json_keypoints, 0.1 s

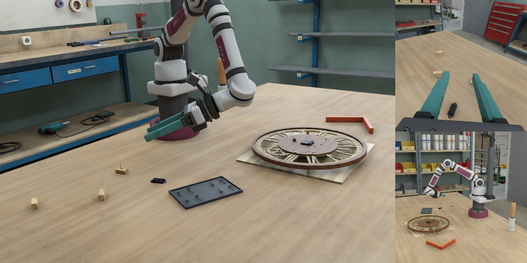R 226 -297 126, -69 -63 -37, -67 74 0, 45. Camera 939 -892 428, -65 69 -31, 74 67 -6
{"arm": {"points": [308.8, -222.4, 170.5, 248.2, -321.5, 126.1, 204.5, -273.3, 125.8]}}

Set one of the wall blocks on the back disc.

{"arm": {"points": [299.7, -264.6, 145.4, 240.4, -364.1, 102.1, 198.6, -321.1, 102.0]}}
